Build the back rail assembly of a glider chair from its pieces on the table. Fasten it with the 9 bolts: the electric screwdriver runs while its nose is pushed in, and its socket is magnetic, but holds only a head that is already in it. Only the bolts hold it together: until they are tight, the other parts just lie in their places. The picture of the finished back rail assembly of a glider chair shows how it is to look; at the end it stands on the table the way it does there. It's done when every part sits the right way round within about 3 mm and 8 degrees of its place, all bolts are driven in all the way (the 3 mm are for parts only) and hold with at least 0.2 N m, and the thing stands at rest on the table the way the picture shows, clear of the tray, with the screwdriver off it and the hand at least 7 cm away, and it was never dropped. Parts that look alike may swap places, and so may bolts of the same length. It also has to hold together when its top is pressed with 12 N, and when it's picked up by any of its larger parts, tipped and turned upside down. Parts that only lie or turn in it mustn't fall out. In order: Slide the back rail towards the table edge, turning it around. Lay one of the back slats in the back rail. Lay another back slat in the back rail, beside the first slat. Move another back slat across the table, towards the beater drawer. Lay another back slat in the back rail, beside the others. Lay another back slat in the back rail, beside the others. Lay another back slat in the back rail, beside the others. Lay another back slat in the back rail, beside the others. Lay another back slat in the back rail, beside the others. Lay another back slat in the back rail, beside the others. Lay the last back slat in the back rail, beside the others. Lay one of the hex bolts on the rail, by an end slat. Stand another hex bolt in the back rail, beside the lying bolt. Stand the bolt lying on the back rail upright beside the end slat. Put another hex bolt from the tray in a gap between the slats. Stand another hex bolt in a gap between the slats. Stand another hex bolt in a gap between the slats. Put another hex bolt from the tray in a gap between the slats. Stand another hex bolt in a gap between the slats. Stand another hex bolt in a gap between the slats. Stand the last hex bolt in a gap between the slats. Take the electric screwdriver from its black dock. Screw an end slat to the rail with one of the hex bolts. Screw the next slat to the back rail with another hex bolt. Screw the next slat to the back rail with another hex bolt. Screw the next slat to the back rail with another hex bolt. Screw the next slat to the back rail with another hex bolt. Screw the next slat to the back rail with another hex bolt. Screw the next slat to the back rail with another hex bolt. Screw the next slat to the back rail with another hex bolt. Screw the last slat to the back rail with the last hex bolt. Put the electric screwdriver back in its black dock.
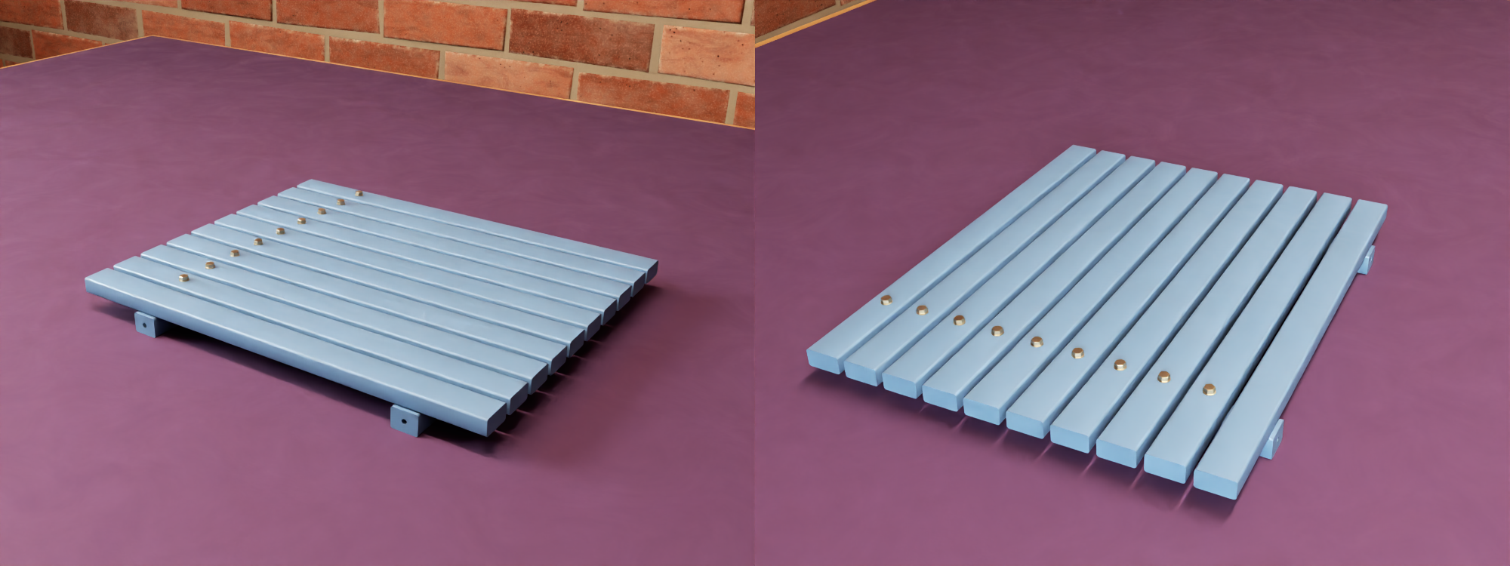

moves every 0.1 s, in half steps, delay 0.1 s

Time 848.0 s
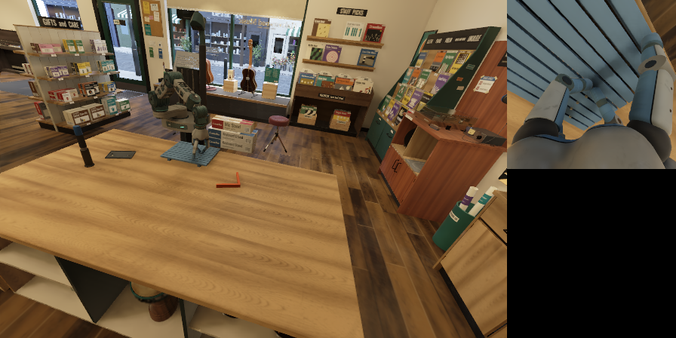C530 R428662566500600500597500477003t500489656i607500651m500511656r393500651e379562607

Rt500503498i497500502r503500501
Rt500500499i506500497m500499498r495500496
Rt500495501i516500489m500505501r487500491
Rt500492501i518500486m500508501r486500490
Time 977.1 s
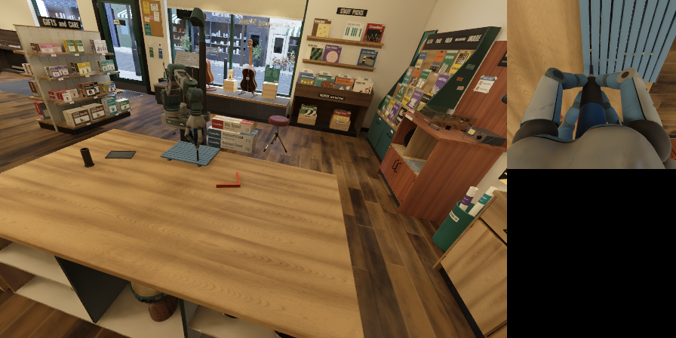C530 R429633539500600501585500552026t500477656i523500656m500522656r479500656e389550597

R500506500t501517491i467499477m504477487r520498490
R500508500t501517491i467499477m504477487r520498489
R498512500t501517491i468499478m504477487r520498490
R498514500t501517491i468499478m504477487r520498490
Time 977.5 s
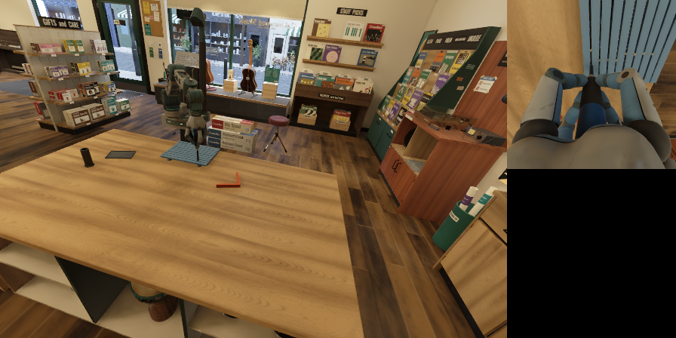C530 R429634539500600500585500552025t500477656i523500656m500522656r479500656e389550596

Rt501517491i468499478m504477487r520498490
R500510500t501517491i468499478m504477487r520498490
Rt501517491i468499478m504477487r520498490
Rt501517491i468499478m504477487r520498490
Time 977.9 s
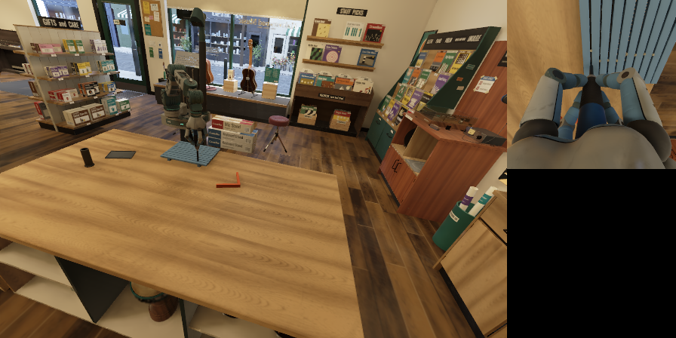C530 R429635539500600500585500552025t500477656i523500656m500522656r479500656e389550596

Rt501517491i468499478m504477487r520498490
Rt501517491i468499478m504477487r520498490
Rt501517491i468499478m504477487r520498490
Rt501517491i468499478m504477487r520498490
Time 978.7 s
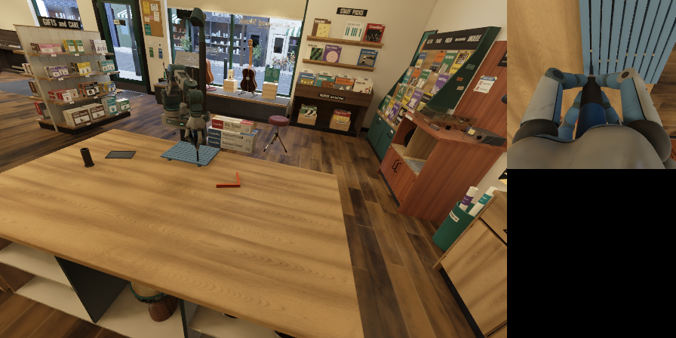C530 R429635539500600500585500552025t500477656i523500656m500522656r479500656e389550596

R500482502t501517491i468499478m504477487r520498490
R500472502t501517491i467499477m504477487r520498490
R493464504t501517491i466499476m504477487r520498489
R483466506t501517491i467499477m505477487r520498490
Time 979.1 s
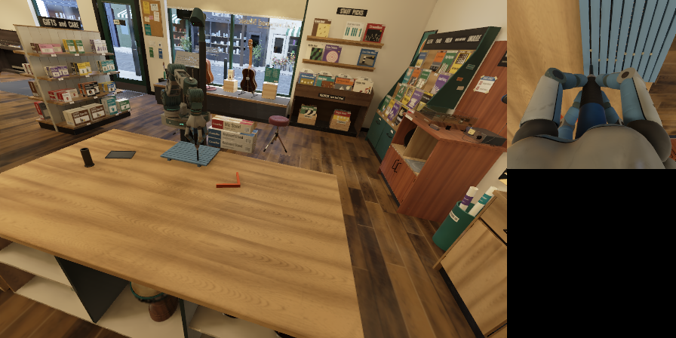C530 R429630539500600500585500552025t500477656i523500656m500522656r479500656e388549598

R458476513t501517491i467499477m505477487r520498489
R427488523t501517491i467499477m505477487r520498490
R404496529t501517491i467499477m505477487r520498490
R396498531t501517491i467499477m505477487r520498490
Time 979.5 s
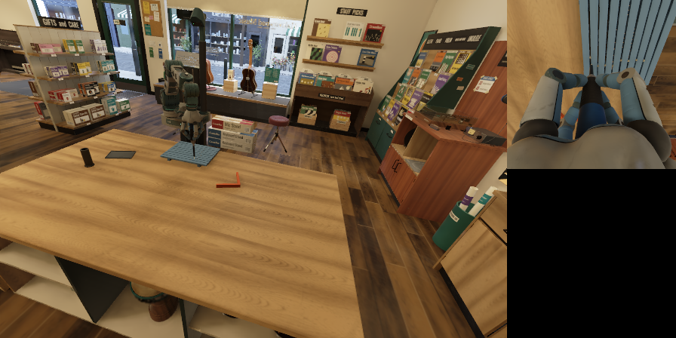C530 R420627542500600500585500552025t500477656i523500656m500522656r479500656e382544601

R396498531t501517491i467499477m505477487r520498490
R396496531t501517491i467499476m505477487r520498489
R404496529t501517491i467499476m505477487r520498489
R423498522t501517491i467499477m505477487r520498489
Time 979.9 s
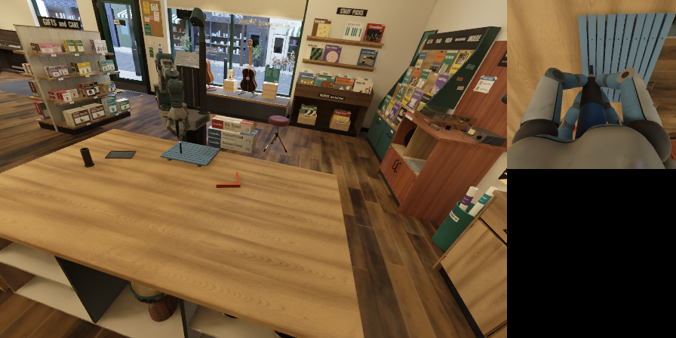C530 R398627549500600500585500552025t500477656i523500656m500522656r479500656e366538609

R450500515t501517491i468499478m505477487r520498490
R477504506t501517491i468499478m505477487r520498490
Rt501517491i468499477m505477487r520498489
Rt501517491i467499477m505477487r520498489
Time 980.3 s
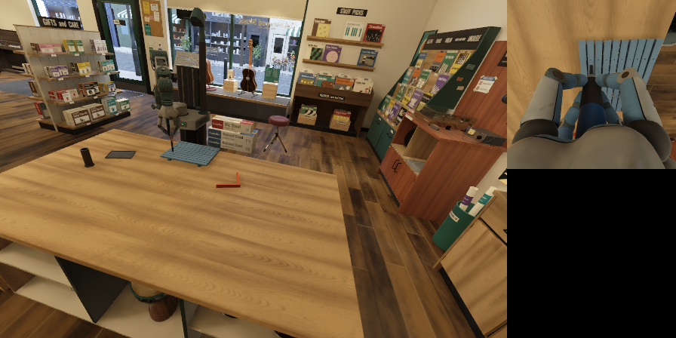C530 R386627552500600500585499552025t500477656i523500656m500522656r479500656e359536613

Rt501517491i467499477m505477487r520498489
Rt501517491i468499478m505477487r520498490
Rt501517491i468499478m505477487r520498490
Rt501517491i468499477m505477487r520498489
Rt501517491i467499477m505477487r520498489
Rt501517491i467499477m505477487r520498489
R500500500t501517491i468499477m505477487r520498489
Rt501517491i468499478m505477487r520498490
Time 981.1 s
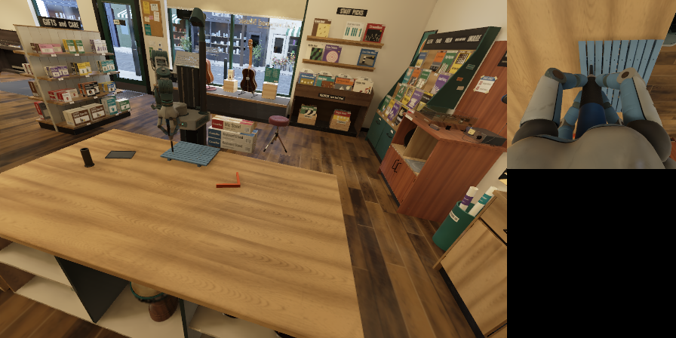C530 R386627552500600500585500552025t500477656i523500656m500522656r479500656e359536613

Rt501517491i468499477m505477487r520498489
Rt501517491i467499477m505477487r520498489
Rt501517491i467499477m505477487r520498489
Rt501517491i468498477m505477487r520498489
Rt501517491i468498477m505477487r520498489
Rt501517491i468498477m505477487r520498489
Rt501517491i468498477m505477487r520498489
Rt501517491i468498477m505477487r520498489
Rt501517491i468498477m505477487r520498489
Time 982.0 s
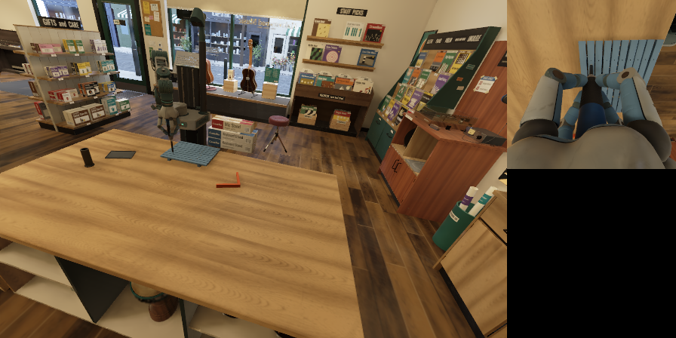C530 R386628552500600500585500552025t500477656i523500656m500522656r479500656e359536613

Rt501517491i468498477m505477487r520498489
Rt501517491i468498477m505477487r520498489
R498498500t501517491i468498477m505477487r520498489
R492498502t501517491i468498477m505477487r520498489
R488500503t501517491i467498477m505477487r520498489
R488502503t501517491i467498477m505477487r520498489
R492502502t501517491i468498477m505477487r520498489
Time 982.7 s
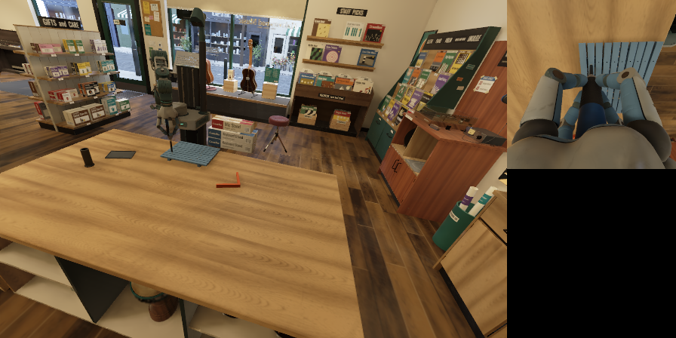C530 R385628552500600500585500552025t500477656i523500656m500522656r479500656e358536614

R496502501t501517491i468498477m505477487r520498489
R500502500t501517491i468498477m505477487r520498489
Rt501517491i467498477m505477487r520498489
R500500500t501517491i467498477m505477487r520498489
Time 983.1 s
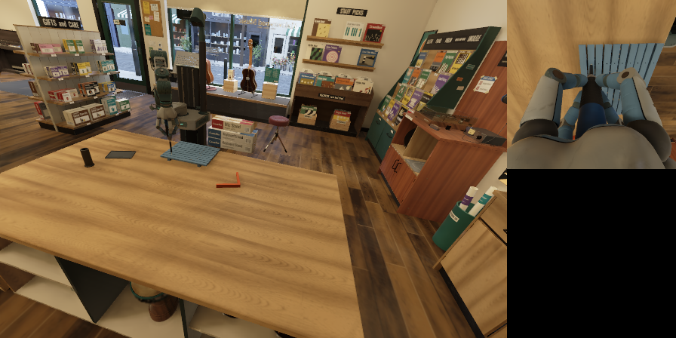C530 R384629552500600501585500552025t500477656i523500656m500522656r479500656e358536613

R500500500t501517491i468498477m505477487r520498489
R498502500t501517491i468498477m505477487r520498489
Rt501517491i468498477m505477487r520498489
R498504500t501517491i468498478m505477487r520498489
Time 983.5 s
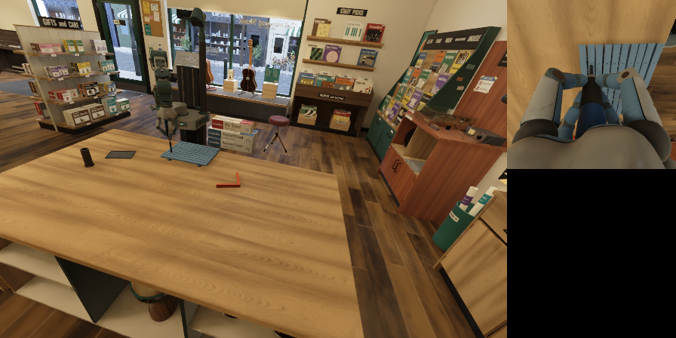C530 R384629552500600500585500552025t500477656i523500656m500522656r479500656e358536613

R500506500t501517491i468498477m505477487r520498489
R500506500t501516491i468498478m505477487r520498490
Rt501516491i468498478m505477487r520498490
Ri468498478m505477488r520498490
Rt501517492i468498478m505477488r520498490
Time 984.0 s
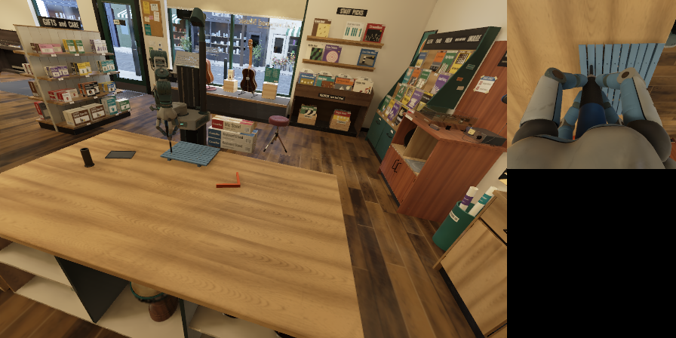C530 R384630552500600500585499552025t500477656i523500656m500522656r479500656e358536613

Rt501516492i468498478m505477488r520498490
Rt501516492i468498478m505477488r520498490
Rt501517492i468498478m505477488r520498490
R500500500t501517492i468498478m505477488r520498490
R500494500t501517491i468498477m505477487r520498489
R500494500t501517491i468498477m505477487r520498489
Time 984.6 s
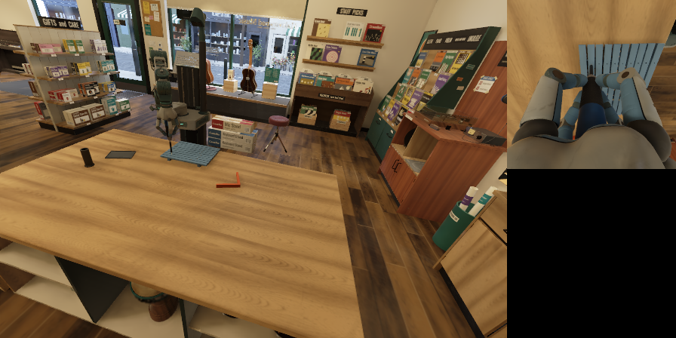C530 R384629552500600500585499552025t500477656i523500656m500522656r479500656e358536613

R500494500t501517491i467498477m505477487r520498489
Rt501517491i467498477m505477487r520498489
Rt501517491i468498477m505477487r520498489
Rt501517491i468498477m505477487r520498489
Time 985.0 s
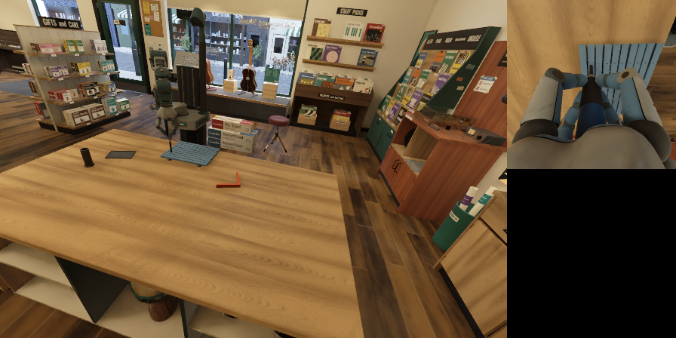C530 R384629552500600500585500552026t500477656i523500656m500522656r479500656e358536614

Rt501516491i468498477m505477487r520498489
R498500500t501516491i467498477m505477487r520498489
Rt501516491i467498477m505477487r520498489
R500500500t501516491i468498477m505477487r520498489
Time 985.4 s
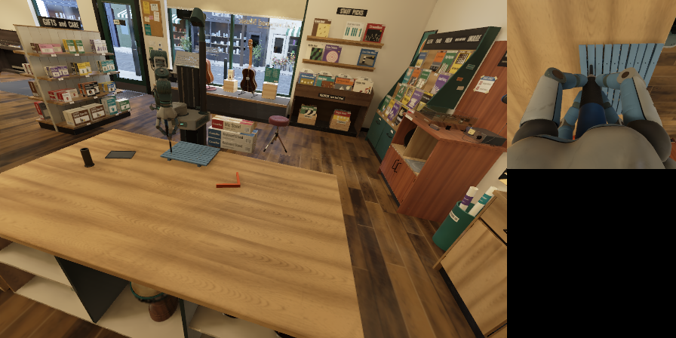C530 R384629552500600501585500552026t500477656i523500656m500522656r479500656e358536614

R500500500t501516492i468498478m505477488r520498490
R500502500t501516492i468498478m505477488r520498490
R500502502i468498477m505477487r520498489
R500504502i468498477m505477487r520498489
R500506502i468498477m505477487r520498489
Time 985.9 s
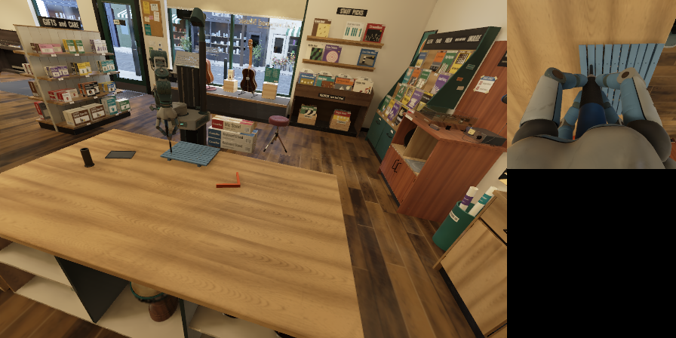C530 R384629552500600500585500552026t500477656i523500655m500522656r479500656e358536613

Rt501516492i468498478m505477488r520498490
R500506500t501516492i468498478m505477488r520498490
Rt501516492i468498478m505477488r520498490
Rt501516492i468498478m505477488r520498490
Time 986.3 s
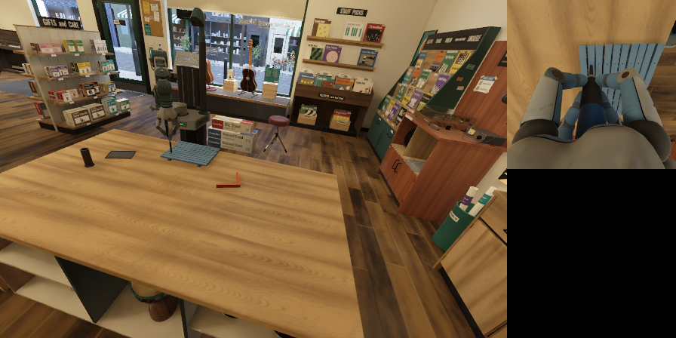C530 R384630552500600500585500552025t500477656i523500655m500522656r479500656e358536613

Rt501516492i468498478m505477488r520498490
Rt501516492i468498478m505477488r520498490
Rt501516492i468498478m505477487r520498489
Rt501516492i468498478m505477487r520498489
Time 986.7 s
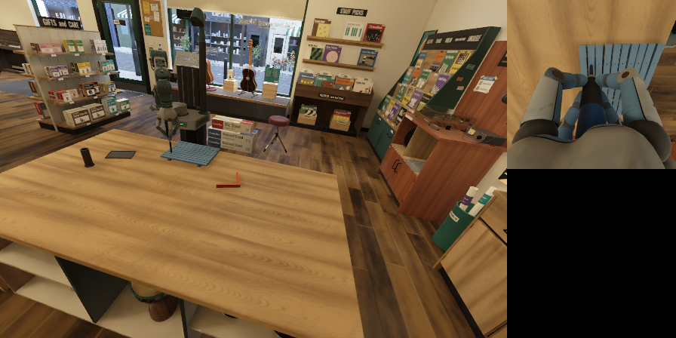C530 R384630552500600500585500552025t500477656i523500655m500522656r479500656e358536613

R498498500t501516492i468498478m505477487r520498489
R498492500t501516492i468498478m505477488r520498490
R500492500t501516492i468498478m505477487r520498489
R500492502i468498477m505477487r520498489
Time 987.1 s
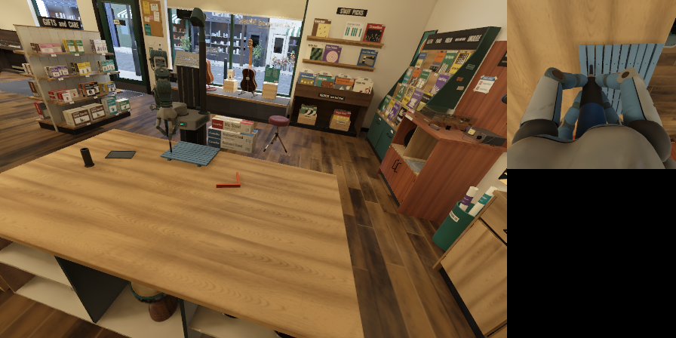C530 R384629553500600501585500552026t500477656i523500655m500522656r479500656e358536614

Rt501516492i468498477m505477487r520498489
Ri468498477m505477487r520498489
R500500500i468498477m505477487r520498489
Ri468498477m505477487r520498489
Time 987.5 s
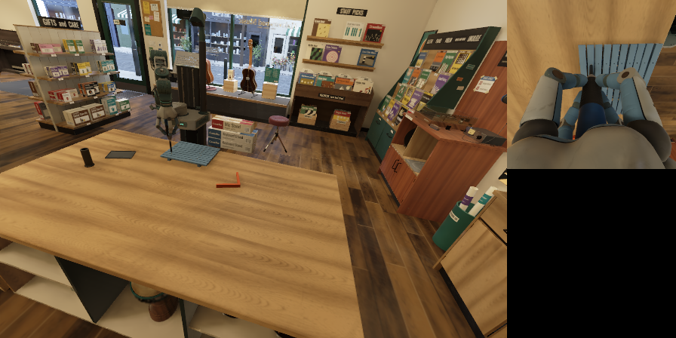C530 R384628553500600500585500552026t500477656i523500655m500522656r479500656e358536614

R500500500t501516492i468498477m505477487r520498489
R500502500t501516492i468498477m505477487r520498489
Rt501516492i468498477m505477487r520498489
R499502502t501516492i468498477m505477487r520498489
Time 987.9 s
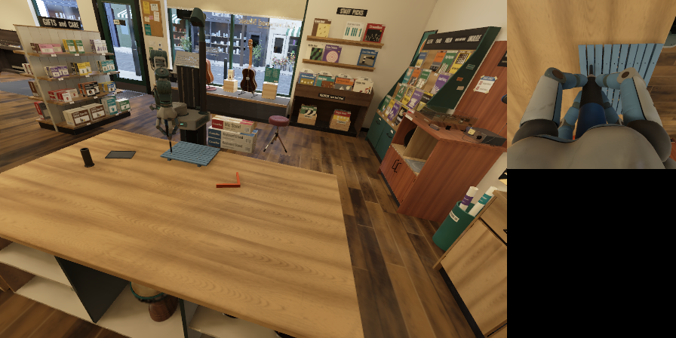C530 R384629553500600501585500552026t500477656i523500655m500522656r479500656e358536614

R499502502t501516492i468498477m505477487r520498489
R500504500t501516492i468498478m505477487r520498489
R500506500t501516492i468498478m505477487r520498489
R500506500t501516492i468498478m505477487r520498489
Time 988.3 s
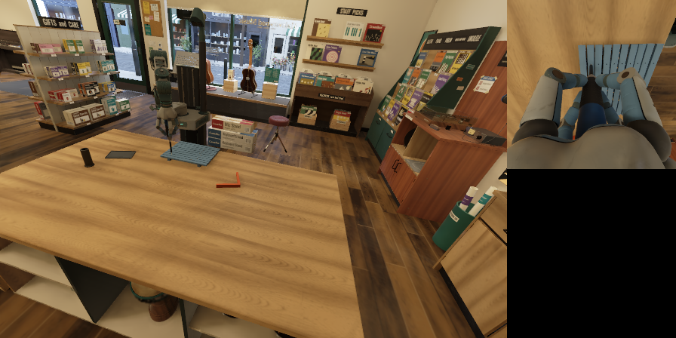C530 R384629553500600500585500552025t500477656i523500655m500522656r479500656e358536614

Rt501516492i468498478m505477487r520498489
Rt501516492i468498478m505477487r520498489
Rt501516492i468498478m505477487r520498489
Rt501516492i468498478m505477487r520498489
Rt501516492i468498478m505477487r520498489
Rt501516492i468498478m505477487r520498489
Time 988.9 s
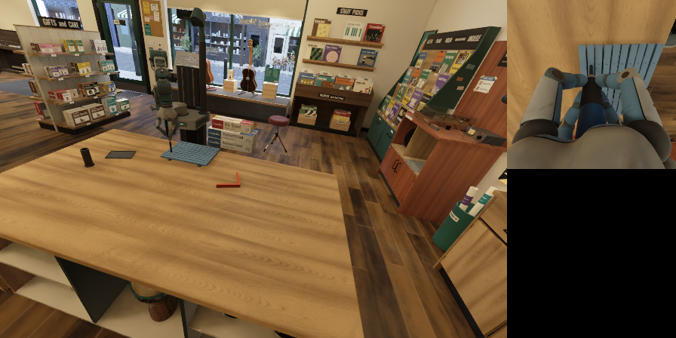C530 R384630553500600500585500552025t500477656i523500655m500522656r479500656e358536614

Rt501516492i468498478m505477487r520498489
R500496502t501516492i468498478m505477487r520498489
R500492502t501516492i468498478m505477487r520498489
R500492500t501516492i468498477m505477487r520498489
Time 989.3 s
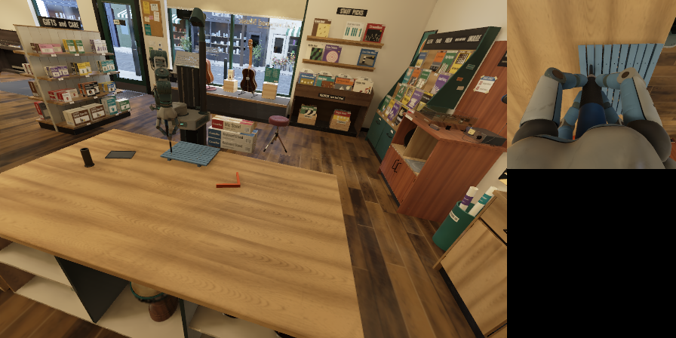C530 R384629553500600500585500552026t500477656i523500655m500522656r479500656e358536614

Rt501516492i468498477m505477487r521498489
R500496498t501516492i468498477m505477487r521498489
Rt501516492i468498478m505477487r521498489
R502500500t501516492i468498478m505477487r521498489
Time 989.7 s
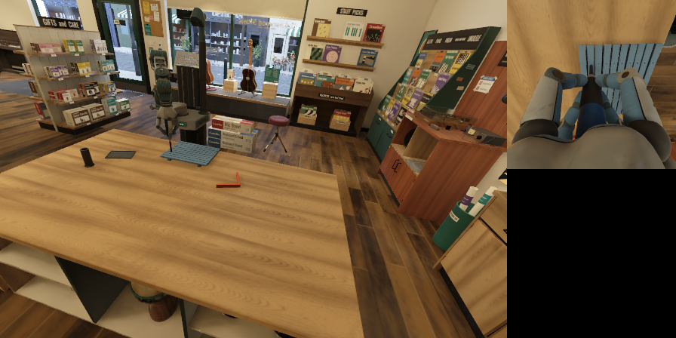C530 R384629553500600501585500552026t500477656i523500655m500522656r479500656e358536614

Rt501516492i468498477m505477487r521498489
R500500500t501516492i468498477m505477487r521498489
R500500500t501516492i468498478m505477487r521498489
R500502500t501516492i468498478m505477487r521498489
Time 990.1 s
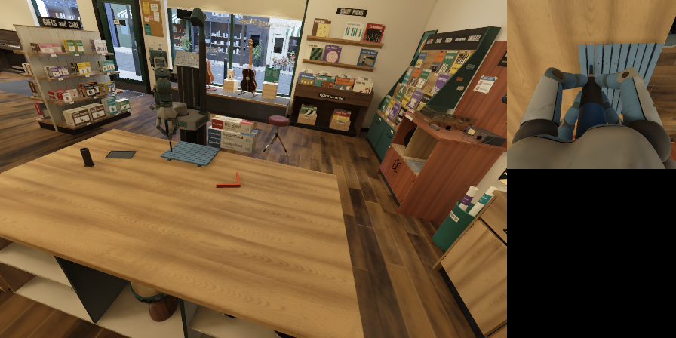C530 R384629553500600501585500552026t500477656i523500655m500522656r479500656e358536614

R500502500t501516492i468498477m505477487r521498489
R500502500t501516492i468498478m505477487r521498489
R500504500t501516492i468498478m505477487r521498489
R500506500t501516492i468498478m505477487r521498489
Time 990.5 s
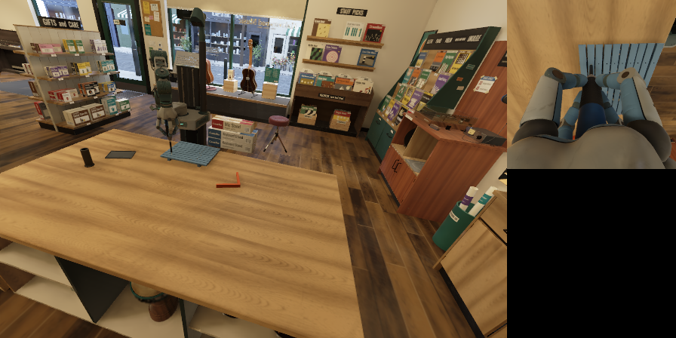C530 R384629553500600500585500552025t500477656i523500655m500522656r479500656e358536613

R500508498t501516492i468498478m505477487r521498489
Rt501516492i468498478m505477487r521498489
Rt501516492i468498478m505477487r521498489
Rt501516492i468498478m505477487r521498489
